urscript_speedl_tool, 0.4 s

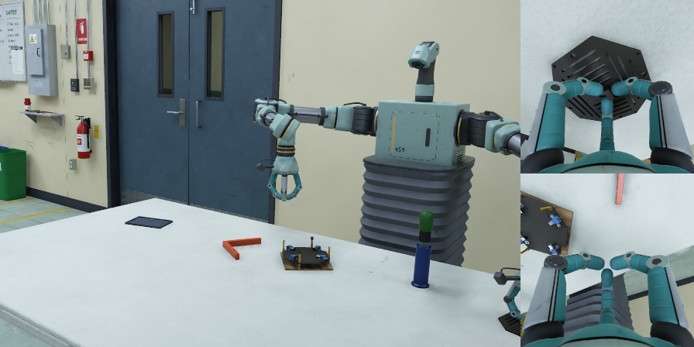R 91 388 1619, 1 100 0, 10 0 100, 10, tips 0 -13 133, 11 7 133, -11 6 133. L 637 535 1072, 0 100 0, -59 0 81, 15, tips 0 16 133, 13 -8 133, -13 -8 133. Base. Camera 538, 1 18 98, 100 -3 0

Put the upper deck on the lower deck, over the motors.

speedl(in_tool([0.000, 0.000, 0.000, 0.00, 0.00, 0.00]), a=5) # right
rq_move(237) # right
set_thumb([0.000, 0.000, 0.000]) # right
set_index([0.000, 0.000, 0.000]) # right
set_middle([0.000, 0.000, 0.000]) # right
speedl(in_tool([0.000, 0.000, 0.000, 0.00, 0.00, 0.00]), a=5) # left
rq_move(255) # left
set_thumb([0.000, -0.007, -0.005]) # left
set_index([-0.011, 0.008, -0.009]) # left
set_middle([0.012, 0.007, -0.009]) # left
set_base([0.000, 0.000, 0.000])
